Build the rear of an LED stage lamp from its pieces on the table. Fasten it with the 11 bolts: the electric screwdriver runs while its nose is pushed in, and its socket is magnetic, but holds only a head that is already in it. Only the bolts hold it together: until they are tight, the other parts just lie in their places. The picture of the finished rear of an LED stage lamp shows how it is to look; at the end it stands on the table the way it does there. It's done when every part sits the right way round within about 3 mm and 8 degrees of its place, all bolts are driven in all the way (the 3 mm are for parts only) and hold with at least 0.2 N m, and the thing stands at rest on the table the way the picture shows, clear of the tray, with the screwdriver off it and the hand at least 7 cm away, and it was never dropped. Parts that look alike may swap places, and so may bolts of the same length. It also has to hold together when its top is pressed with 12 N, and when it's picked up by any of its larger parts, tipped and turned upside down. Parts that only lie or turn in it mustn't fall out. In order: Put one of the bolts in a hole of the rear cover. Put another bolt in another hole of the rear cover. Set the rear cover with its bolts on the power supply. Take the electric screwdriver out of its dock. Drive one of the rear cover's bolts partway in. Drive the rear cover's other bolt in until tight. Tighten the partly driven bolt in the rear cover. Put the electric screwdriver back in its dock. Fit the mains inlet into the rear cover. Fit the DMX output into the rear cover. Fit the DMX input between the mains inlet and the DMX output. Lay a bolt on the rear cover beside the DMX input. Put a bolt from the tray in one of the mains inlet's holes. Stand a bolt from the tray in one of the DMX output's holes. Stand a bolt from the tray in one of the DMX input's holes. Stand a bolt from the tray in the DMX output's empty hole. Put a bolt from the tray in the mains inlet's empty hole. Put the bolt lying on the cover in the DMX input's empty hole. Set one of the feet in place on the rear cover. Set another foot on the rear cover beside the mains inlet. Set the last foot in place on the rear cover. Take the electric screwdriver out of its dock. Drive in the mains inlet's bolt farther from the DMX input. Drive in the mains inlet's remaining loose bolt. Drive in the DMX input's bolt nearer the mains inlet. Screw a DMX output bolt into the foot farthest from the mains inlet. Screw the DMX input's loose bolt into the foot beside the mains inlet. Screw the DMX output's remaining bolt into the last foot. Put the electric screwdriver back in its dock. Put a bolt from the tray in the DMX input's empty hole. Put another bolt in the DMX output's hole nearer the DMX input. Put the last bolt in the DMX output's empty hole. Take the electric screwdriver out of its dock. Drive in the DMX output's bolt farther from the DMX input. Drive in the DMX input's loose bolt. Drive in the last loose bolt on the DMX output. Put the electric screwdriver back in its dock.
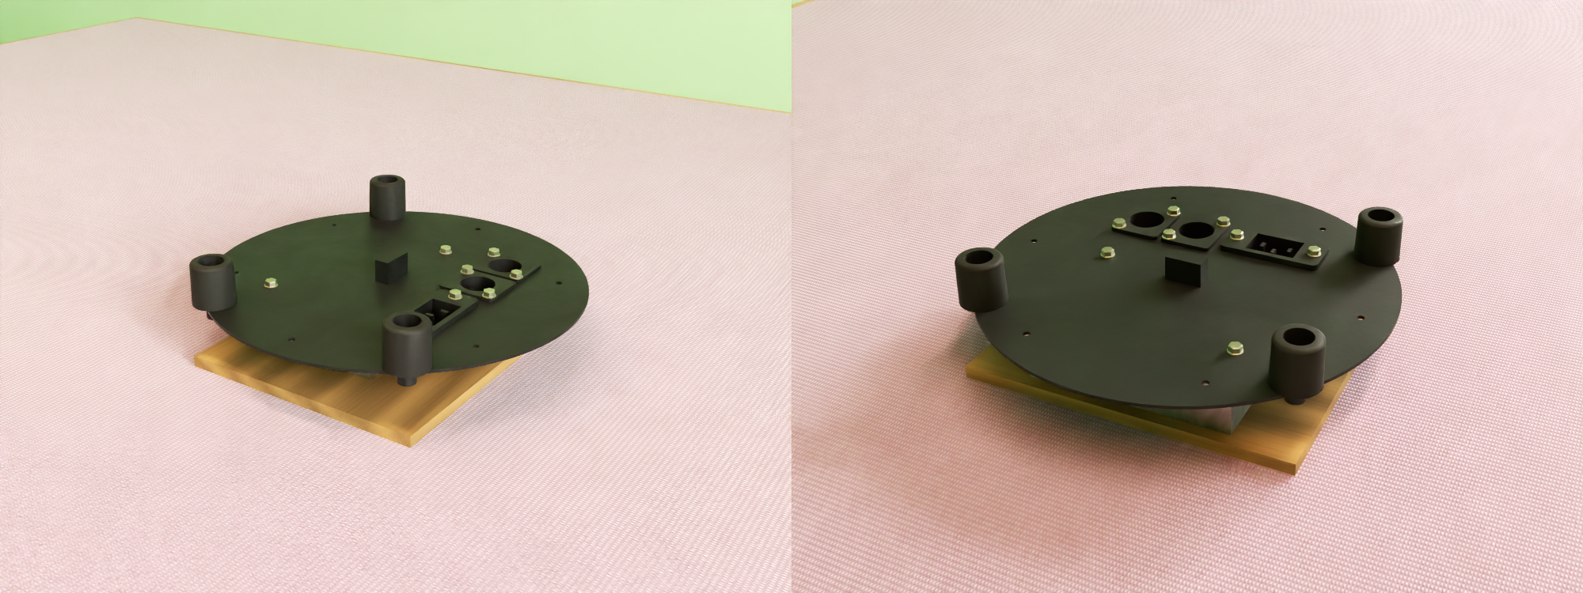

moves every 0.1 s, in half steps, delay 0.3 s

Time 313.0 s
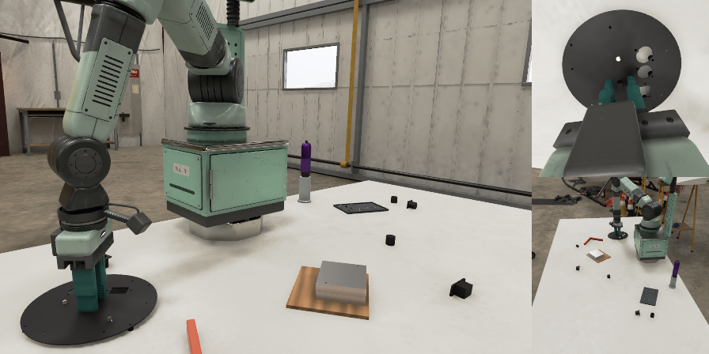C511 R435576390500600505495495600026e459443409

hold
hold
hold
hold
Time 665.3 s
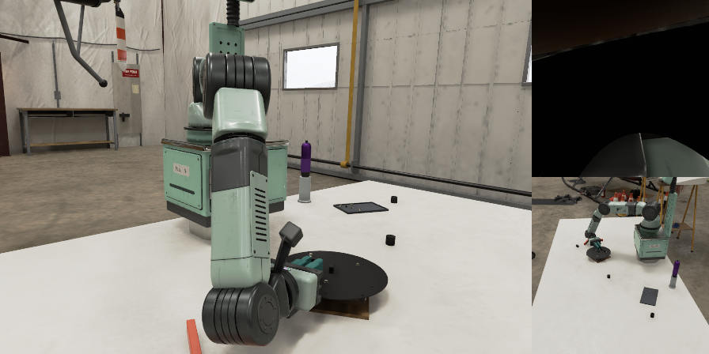C511 R525566407549510587413500549011e491491399

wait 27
R500498500
R498494498
R498486496
R500476494
R508468496496500502511
R524468505492498504500
R543470516488496507500
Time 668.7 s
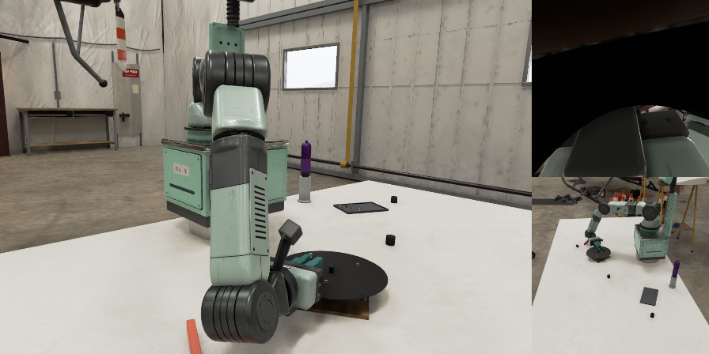C511 R525564406549511586413500549011e490488399

R561478531484496509500
R576488543480496511500
R582496552479494513500
R585498558477494513500
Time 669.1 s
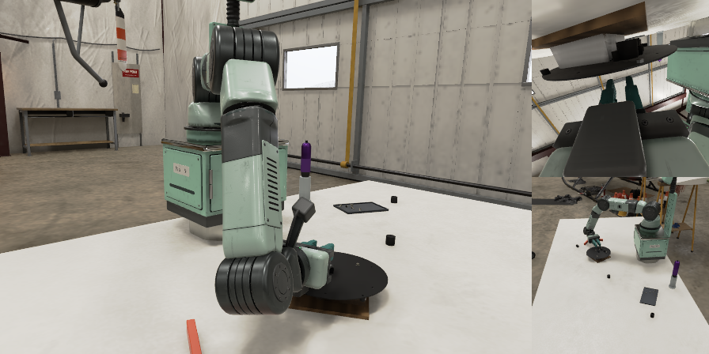C511 R531557408547518586412500548022e497476401

R583498564476494511500
R577500567476494511500
R575500573476494511500e569444557
R569502575476494511500
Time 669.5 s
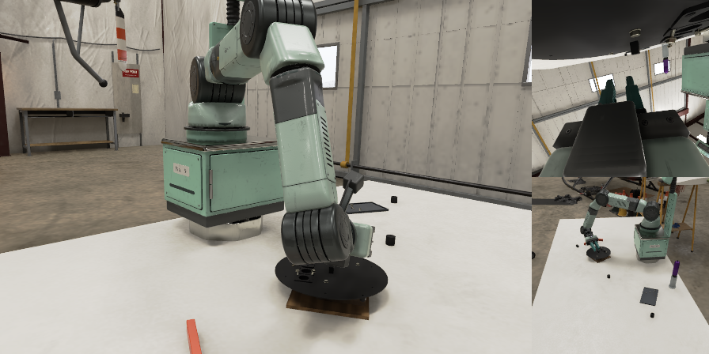C511 R549556420541536584410499545022e511462409

R566504579476494511500
R562504581476496511500
R558504588476496509500
R550506590478494509500
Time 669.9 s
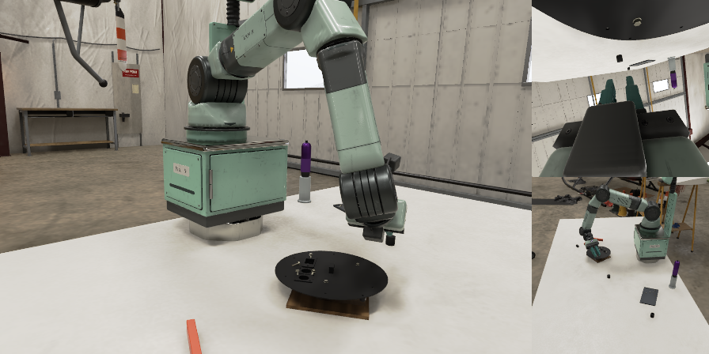C511 R565557436534553578409500540022e525451421

R548506594476494509500
R544506596476496509500
R538506600476494509500
R530508599476494509500
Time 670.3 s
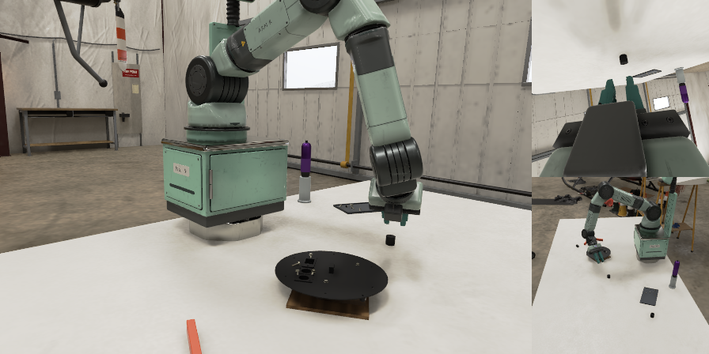C511 R577558455527568569407500537022e535443436

R526510601476494509500
R520510599476496507500e532480597
R517510603476496507500
R512510602478494507500
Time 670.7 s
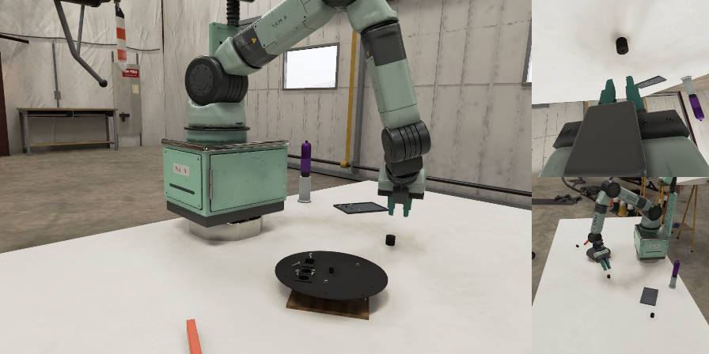C511 R585559476519580556406500533022e543437455

R506512602478494507500
R501516604476496507500
R495516604476496507500
R490516603478494507500
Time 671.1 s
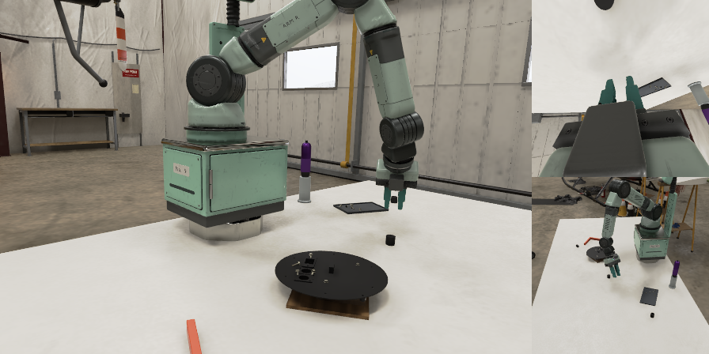C511 R588562498513590543404500529022e549434477

R484518601478494505500
R478518601476494505500
R476520593476496505500
R474522589480496505500
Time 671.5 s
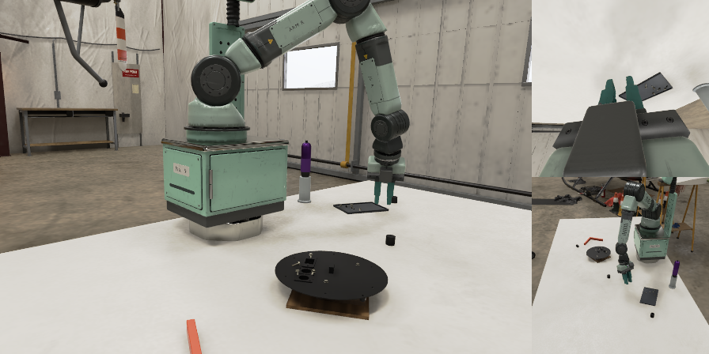C511 R587565520507596527403500526022e548435506

R475524571484496505500
R482520551488498503500
R487518533492498500500
R495512514496500500500
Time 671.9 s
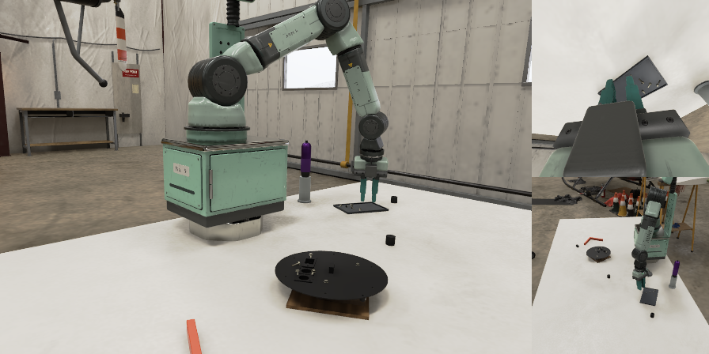C511 R582570540503599512403500522022e540440534

hold
hold
hold
hold
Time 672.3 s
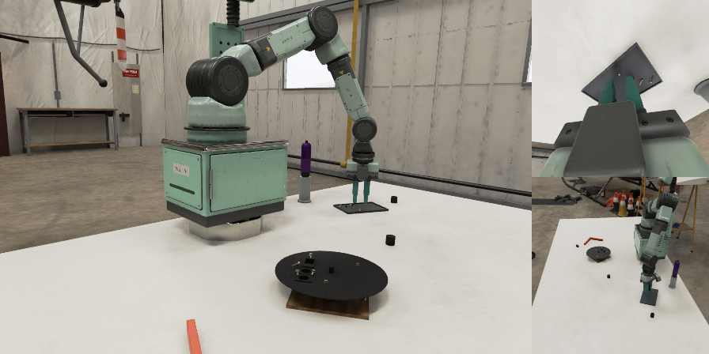C511 R579573546502600507402500522022e537444541

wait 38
R500502500500500500488
hold
R500504500
R500506500
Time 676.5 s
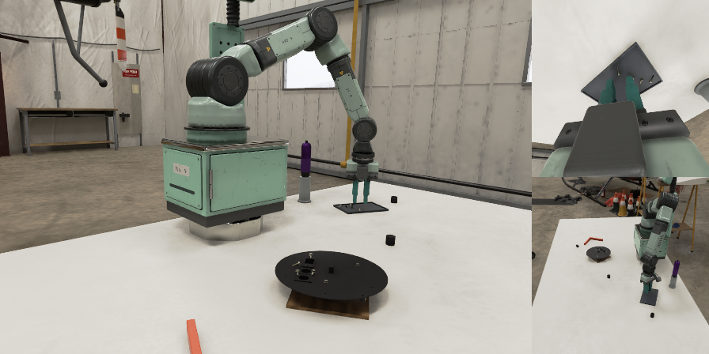C511 R579573546502600507402500522012e537444541

R500508500
R502510500
R502510500
R500510500
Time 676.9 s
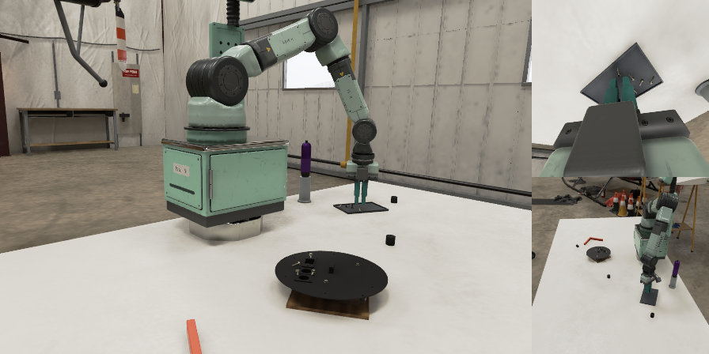C511 R579574546502600507402500522010e538445541

R500510500500502500500
R500510500
R500510500
R500508500
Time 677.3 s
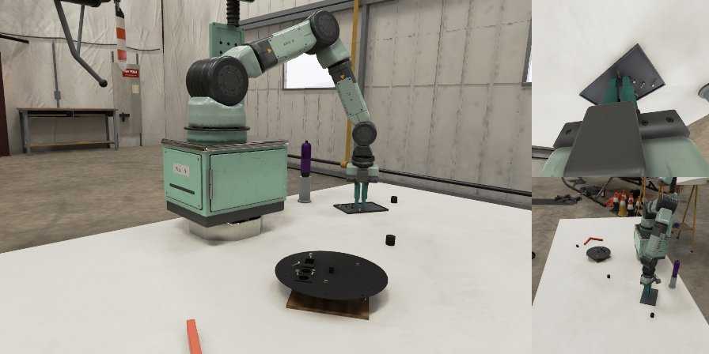C511 R580577546502600507403500522010e539446541

R500506500
R500504500
R500504500
R500500500
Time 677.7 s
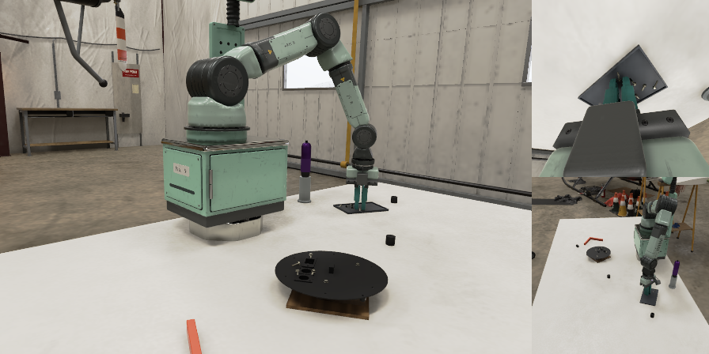C511 R580578546502600507403500523010e540448541

hold
hold
hold
hold
hold
hold
hold
R500500500500500500490
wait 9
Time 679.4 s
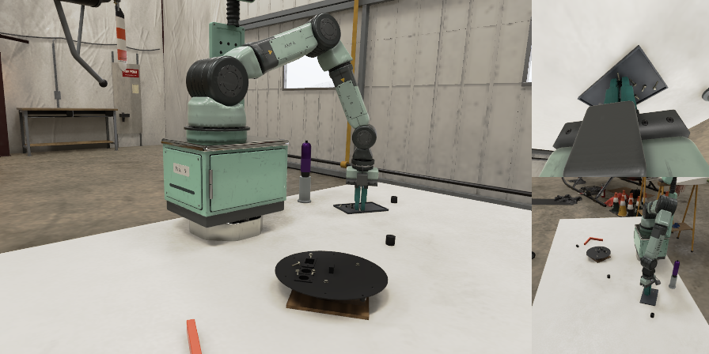C511 R580578546502600507403500523006e540448541

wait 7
R500496500
R502490496
R507482484504502500500
R513478467508504498500
R520474445512508497500
R523474427516510495500
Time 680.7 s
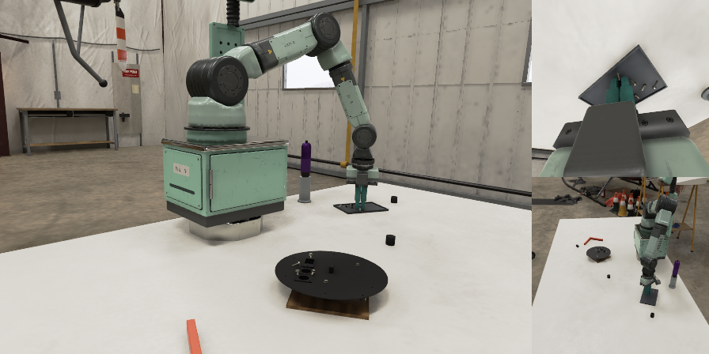C511 R580577545502600507403500523006e540446539

R526474413522512495500
R526478405522514493500
R524480397522514493500
R518482399522512491500
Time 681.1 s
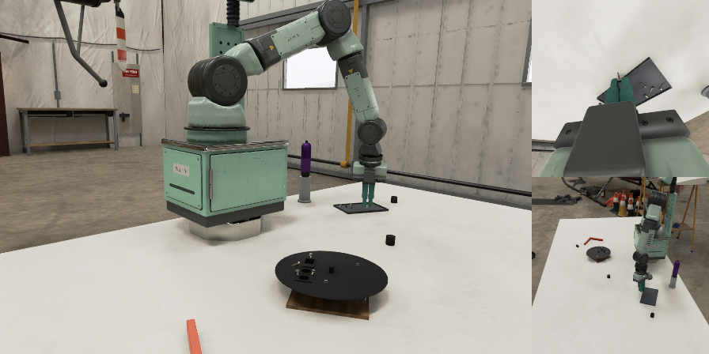C511 R584572532505598517404500529006e548439516

R512482397524514491500
R507482392524516491500
R501484396522514491500
R497484392522514489500
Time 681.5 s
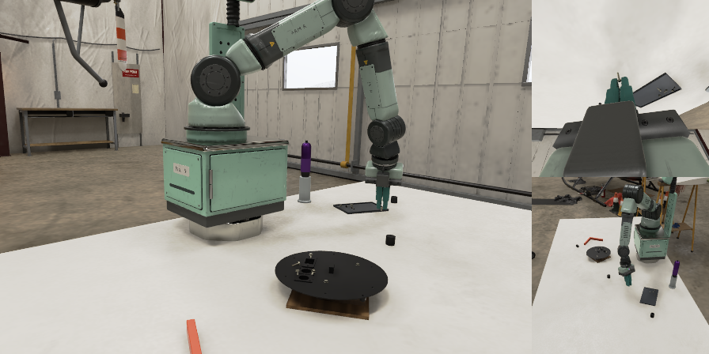C511 R589567511513594531408500538006e551436479

R491486396522514489500e451512382
R485486395521514487500
R479488397519514487500
R473488395519514487500
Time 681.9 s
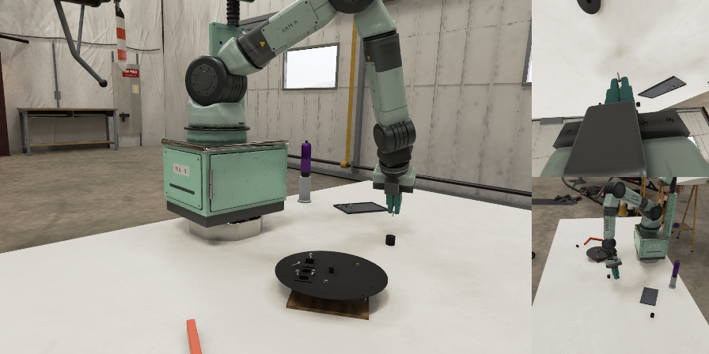C511 R589564488524586544412500548006e542438450

R469488397519514487500
R466490399519514487500
R460492404521514485500
R454492408519514485500
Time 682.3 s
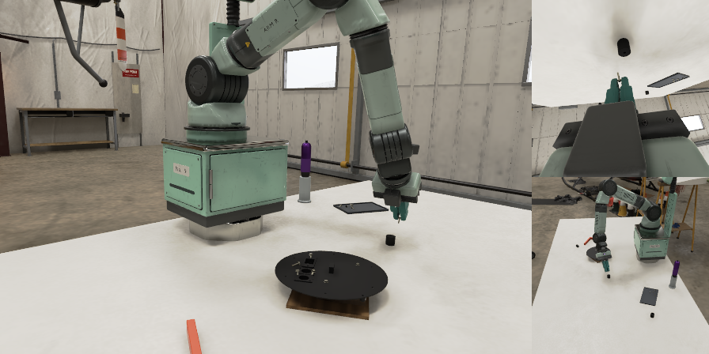C511 R584561466537576553418500557006e529441430

R448492408519514483500
R442494410519514483500
R438496411519516483500
R436496419517514483500
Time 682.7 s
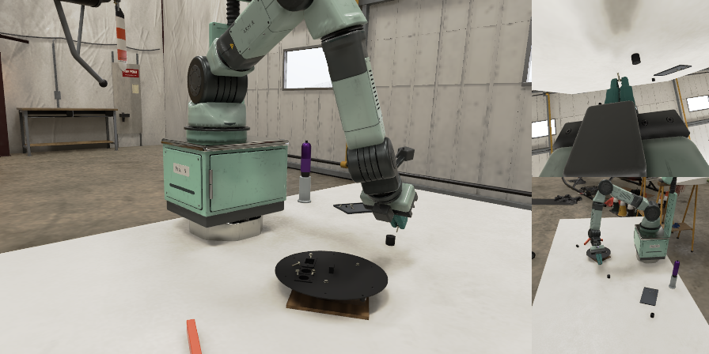C511 R575559445550563559424500565006e514447416

R428496419517514481500
R427496423517514481500
R425498429515516481500
R419500431515516481500
